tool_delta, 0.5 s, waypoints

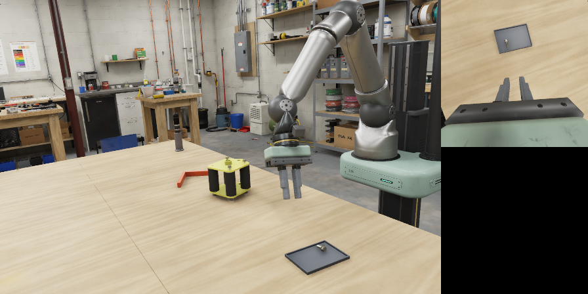R 158 333 781, 1 91 -41, -96 -10 -26, 20. Base. Camera 426, -2 24 97, 100 7 0

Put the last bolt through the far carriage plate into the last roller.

R603483596515454487500
